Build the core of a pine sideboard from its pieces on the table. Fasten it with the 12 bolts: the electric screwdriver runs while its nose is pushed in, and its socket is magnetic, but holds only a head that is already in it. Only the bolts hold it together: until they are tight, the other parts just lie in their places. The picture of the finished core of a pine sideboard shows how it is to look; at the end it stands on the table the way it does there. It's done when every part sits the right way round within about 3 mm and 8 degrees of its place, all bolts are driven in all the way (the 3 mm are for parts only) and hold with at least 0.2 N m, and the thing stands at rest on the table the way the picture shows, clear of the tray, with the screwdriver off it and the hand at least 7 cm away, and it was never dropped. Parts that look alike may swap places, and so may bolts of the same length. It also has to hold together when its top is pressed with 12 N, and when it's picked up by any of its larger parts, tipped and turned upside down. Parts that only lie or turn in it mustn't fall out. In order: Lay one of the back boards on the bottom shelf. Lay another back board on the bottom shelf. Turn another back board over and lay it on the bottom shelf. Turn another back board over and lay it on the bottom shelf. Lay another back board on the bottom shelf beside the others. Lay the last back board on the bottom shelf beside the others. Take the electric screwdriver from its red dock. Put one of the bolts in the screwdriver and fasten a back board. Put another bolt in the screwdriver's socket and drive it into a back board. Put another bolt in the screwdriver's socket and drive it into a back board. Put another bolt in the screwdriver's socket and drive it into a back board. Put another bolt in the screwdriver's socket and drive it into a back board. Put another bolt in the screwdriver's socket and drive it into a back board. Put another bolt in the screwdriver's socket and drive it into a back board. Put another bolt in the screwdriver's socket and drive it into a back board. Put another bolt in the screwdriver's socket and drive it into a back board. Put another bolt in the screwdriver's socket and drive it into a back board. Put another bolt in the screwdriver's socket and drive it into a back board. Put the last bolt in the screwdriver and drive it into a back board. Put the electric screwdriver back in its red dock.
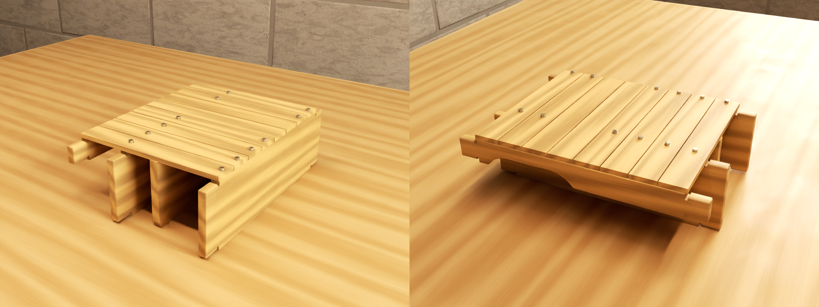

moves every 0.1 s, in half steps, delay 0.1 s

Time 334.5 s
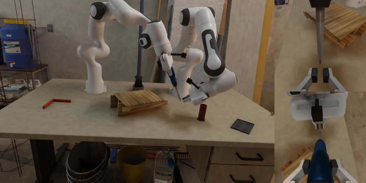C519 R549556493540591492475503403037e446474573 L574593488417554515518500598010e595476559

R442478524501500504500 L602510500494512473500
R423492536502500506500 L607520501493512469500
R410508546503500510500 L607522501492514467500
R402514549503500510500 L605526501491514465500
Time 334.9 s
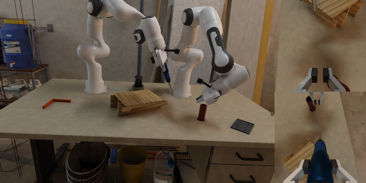C519 R536553499537593493475503403037e437468583 L595595488431570519527501596010e598476559

R403512551503500510500 L607526501489514466500
R403512551503500510500 L607528501488514468500
R406512548503500510500 L609530500488514468500e500510485
R414512541502500508500 L607532501488514468500
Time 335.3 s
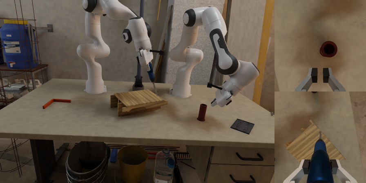C519 R515556509531595494474502403037e427463597 L618600488451585519537501593010e599478557

R431512536502500508500 L605530501486514467500
R455516524 L605532501484514467500
R477516513501500504500 L602536500484514469500
R491510505 L603540502484512469500
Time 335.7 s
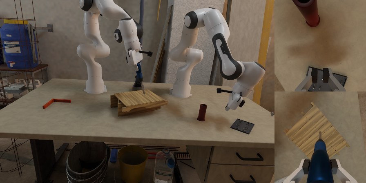C519 R502559516528596495474502403037e422463603 L641607488473596513547501588010e600481553

R498502501 L601540501482512470500
L588542500484512474500
L567542500487510477500
L540536502490506482500
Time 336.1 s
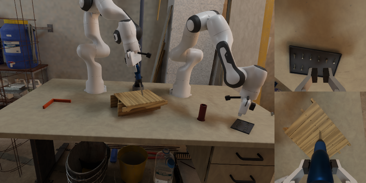C519 R502560516527596495474502403037e422463603 L661615488493600504555501584010e603486547

L517526501493504490500
L504514501
L502506499
hold
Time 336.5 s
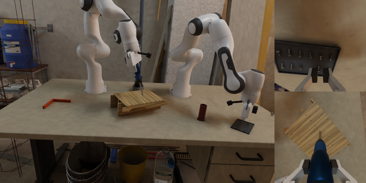C519 R502560516527596495474502403037e423463603 L665620489499600500557501582010e604488545

hold
hold
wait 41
R500500500 L498504501
R502504501 L498510501
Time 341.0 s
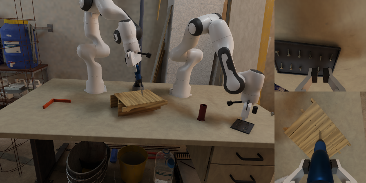C519 R502560516527596495474502403037e423463603 L665620489499600499557501582010e604489545

R504506501 L499516502e495512489
R504508501 L500518500
R502506501 L500518500
R501506502 L502516501
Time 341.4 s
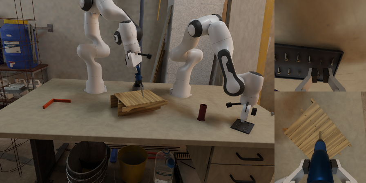C519 R503562516527596495474502403037e423463602 L665624489499600500557501582010e604491542

L500510500
R496502501 L498508499
L500508500
R496500501 L500506500
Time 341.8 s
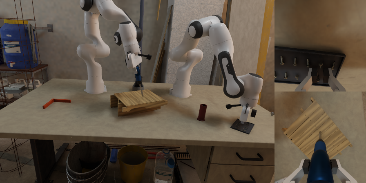C519 R502563516527596495474502403037e423463602 L664626489499600500557501582010e605492541

R500498500501500504500 L500504500
R510496499503500510500
R522496497503498516500
R532496494505498522500 L500500500
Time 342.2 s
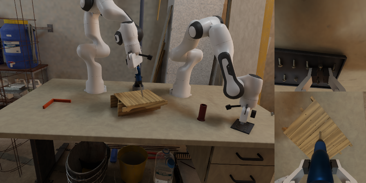C519 R504562516521598496474502403037e425463600 L664627489499600500557501582010e605493541

R538496493506500525500 L500502500
R538496493506500525500
R534498494505500522500 L500500500500500500490
R524500495503500516500
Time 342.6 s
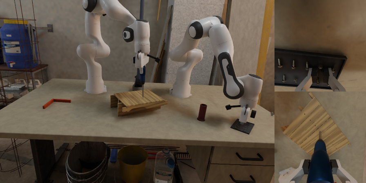C519 R512562514503600500474501403037e431465592 L664627489499600499557501582010e605493541

R513502496 L500500500
R506500498501498502500
hold
R500498500500500500500
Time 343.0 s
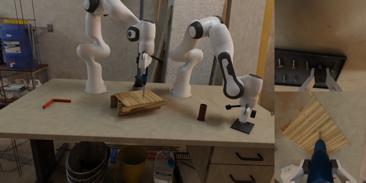C519 R514562514499600500474500403037e433466589 L664627489499600499557501582002e605493541

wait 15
L500498500
R500502500 L500490500
R500506500 L498476499
R500508500 L491454499506496506500
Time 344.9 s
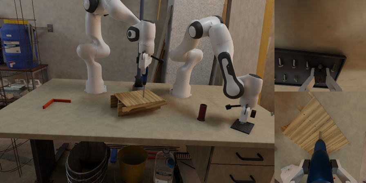C519 R514562514499600500474500403037e433466589 L664625489499600499557501582002e604491542

R500508500 L477438501510494514500
R500512500 L452428500515492523500
R498512501 L425430502517490528500
L410438500520488532500
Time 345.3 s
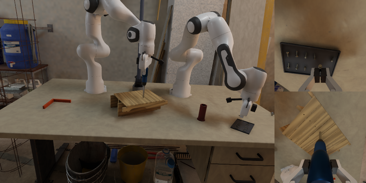C519 R514563514499600501474500403037e434466588 L657612489488599507552501585002e601483550

L403448503520488532500
R500510500 L397456504519488534500
L394460503517490535500
L394464501517490535500
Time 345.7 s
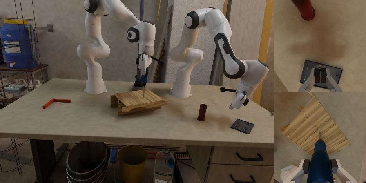C519 R514564514499600501474500403037e434466588 L636602490465592517544500590002e600478557

L395466499515488535500
L393470499515488535500
L392474502513488536500
R499510502 L389476500513488536500
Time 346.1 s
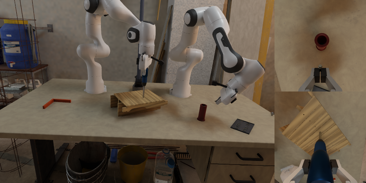C519 R514564514499600501474500403037e434466588 L613595490443579523536500593002e600476559

L389478500511488536500
L389480498511488536500
L389484498511488536500e484506490
L391492500509488537500
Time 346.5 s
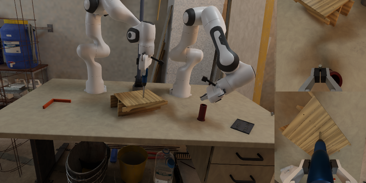C519 R514564514499600500474500403037e434466589 L590590489423560522528500596002e598477558

L394500501509488535500
L410516500507488531500
L429528501506490527500
R500510500 L460532500504492520500
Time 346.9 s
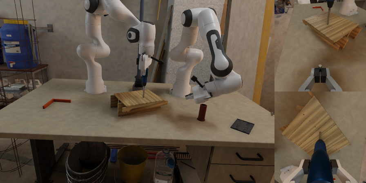C519 R514564514499600500474500403037e434466589 L569591490410539519520500598002e595481553

L485526498502494512500
L498516499500498506500
hold
hold
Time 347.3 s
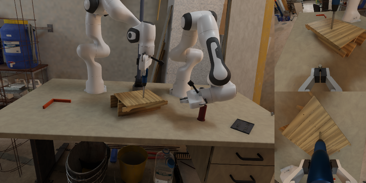C519 R514564514499600500474500403037e434466588 L566596489406531517518500598002e595484549

hold
hold
R498510501
hold
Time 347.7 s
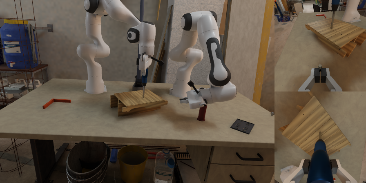C519 R514564514499600501474500403037e434466588 L566596489406531517518500598002e595484549

R500510500
hold
hold
hold
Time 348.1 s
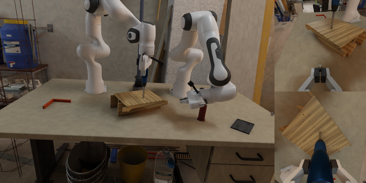C519 R514564514499600501474500403037e434466588 L566596489406531517518500598002e595484549

hold
R499510502
hold
hold
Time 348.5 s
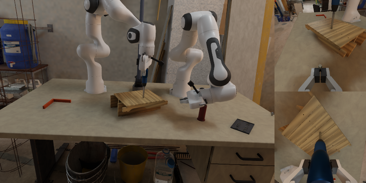C519 R514565514499600500474500403037e434466588 L566596489406531517518500598002e595484549

hold
hold
hold
hold
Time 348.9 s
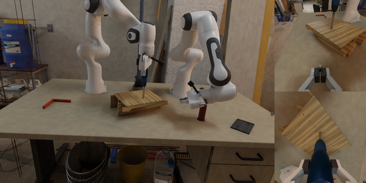C519 R514565514499600500474500403037e434466588 L566596489406531517518500598002e595484549

hold
hold
hold
hold
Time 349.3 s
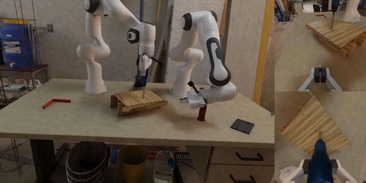C519 R514565514499600500474500403037e434466588 L566596489406531517518500598002e595484549

hold
hold
hold
hold
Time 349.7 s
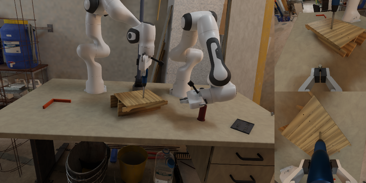C519 R514565514499600500474500403037e434466588 L566596489406531517518500598002e595484549

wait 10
R499506498502500499500
R497500490508500498500
R491498478515500495500
R487502464525502492500
R486506454533502492500
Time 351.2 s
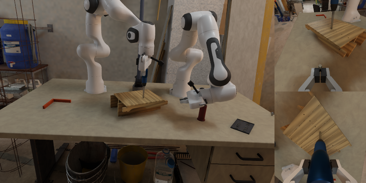C519 R513564511502600509475509404037e435467583 L566596489406531517518500598002e595484549

R485510452535500491500
R487512456531500493500
R489510464525500494500e516526451
R492504473518500497500
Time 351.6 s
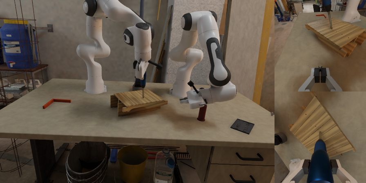C519 R510566501508594534476535409037e438473570 L566596490406531517518500598002e595484550

R496492487
R503476495498502499500
R516456497492502494500
R532450494487502491500
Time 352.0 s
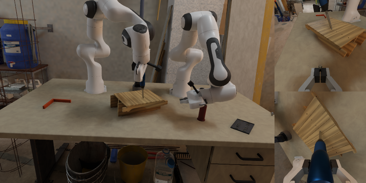C519 R510563498511592537476539411037e438473570 L566596489406531517518500598002e595484549

R556458491479504487500
R576470489474504483500
R586476488471504482500
R588478488471506480500
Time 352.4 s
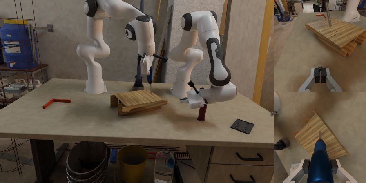C519 R523555496521595522477527406037e439472574 L566596489406531517518500598002e595484549

R588480488471506480500
R582484488471506482500
R572486489476504482500 L500500500
R556492491481504485500
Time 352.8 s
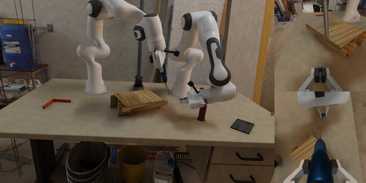C519 R541552494534594502476510403037e443473574 L566596489406531517518500598002e595484549

R533500492486504490500
R518506497492502494500
hold
hold
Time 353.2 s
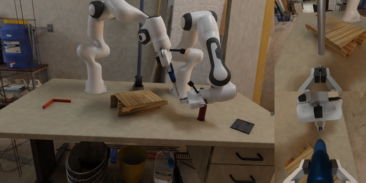C519 R548552493539592493475504403037e445474573 L566596489406531517518500598002e595484549

hold
hold
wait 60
R500504500
R502512499
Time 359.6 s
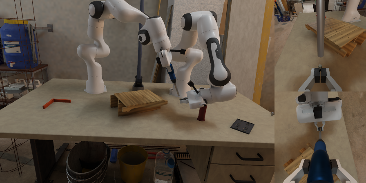C519 R548552493540592493475503403037e445474573 L566596489406531517518500598002e595484549

R502518499
R502520499
R504516499
R504512499
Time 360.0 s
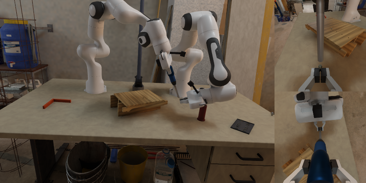C519 R548556493539592493475503403037e446475572 L566596489406531517518500598002e595484549

R504506499
R504502499
R504502499
R506500500
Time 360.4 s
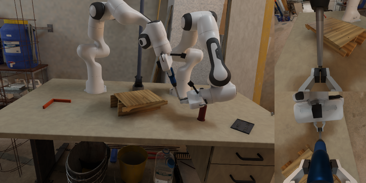C519 R549557492540592493475504403037e446475571 L566596489407531517518500598002e595484549

R506500500
hold
R504502499 L500498500499500496500
R504504499 L500498500498500488500
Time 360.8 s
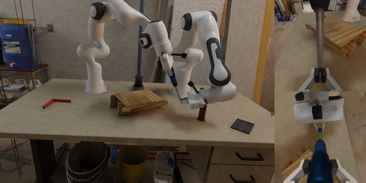C519 R550557492539592493475504403037e447476571 L566596489407532517518500598002e595483550

R502504499 L500496500496500480500
R500506500 L499496498495500476500
R502508499 L499496498495500476500
R504510501 L498496501497500482500
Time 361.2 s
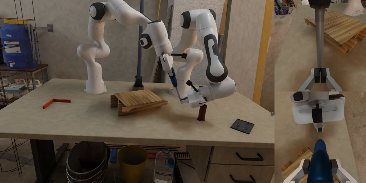C519 R550557492540592493475504403037e447476571 L567596489412545515517500599002e593479555

R504510501 L498494501498500488500
L498496501
R502506499
R500500500 L498496499
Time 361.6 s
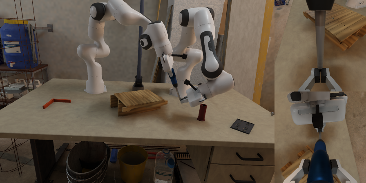C519 R551558492540592493475504403037e447476570 L567596489416552515517499599002e592478557

R498498501
R498498501
hold
hold
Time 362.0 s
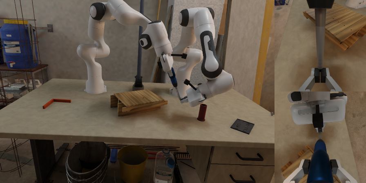C519 R550557492540592493475503403037e447476571 L567596489416552515517500598001e592478557

hold
hold
hold
hold
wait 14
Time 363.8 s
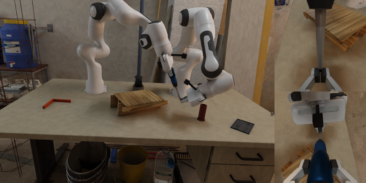C519 R550557492540592493475503403037e447476571 L567596489416552515517500599001e592478557

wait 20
R500500500
R498498501
L500500500500500500514
L500500500500500500509
hold
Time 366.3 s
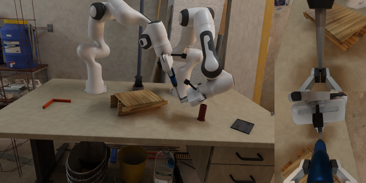C519 R550557492540592493475503403037e447476571 L566596489416551515517500598012e592478557

hold
R500496500
hold
hold
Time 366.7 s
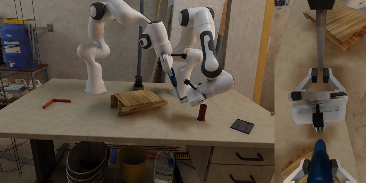C519 R550557492539592493475504403037e447476571 L566596489416551515517500598010e592478557

hold
L504498499
L514492498
R498494501 L532486494499502498500
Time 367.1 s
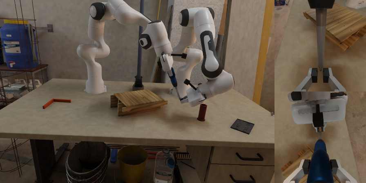C519 R550557492539592493475504403037e447476571 L568595489416551515517500598010e593478557

R494484500 L553482490498504492500
R483476507 L576486487497510484500
R467472523 L594500486495516476500
R450478540501500502500 L604514485491520471500e502510487
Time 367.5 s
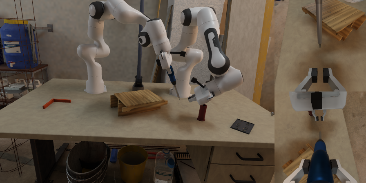C519 R546553495540592493475504403037e444473575 L583593487423561519524500597010e596477558

R435490555502500506500 L605522482490520467500
R428502566502500506500 L603524481490520467500
R423508570502500506500 L604528483488520468500
R421508570502500506500 L604530485486522469500
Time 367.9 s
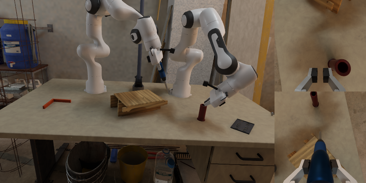C519 R531553508537593493474503403037e434466588 L606598483442578524538500592010e596480554

R421508570502498508500 L606530484486520469500
R423508570 L605530482484520469500
R423506570502500506500 L604530483482520470500
R423506570502500508500 L603530481481520470500
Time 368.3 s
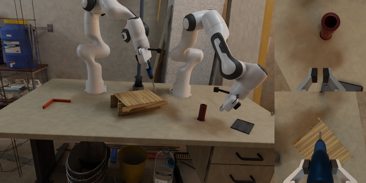C519 R515555522534594494475503403037e424463605 L628604480464591522552501585010e598484549

R423504570502500508500e440504577 L605534481481520470500
R421504570502500506500 L605538482481520470500
R423504570502500506500 L603538481479520473500e506528473
R428508566502500506500 L595538483478520475500
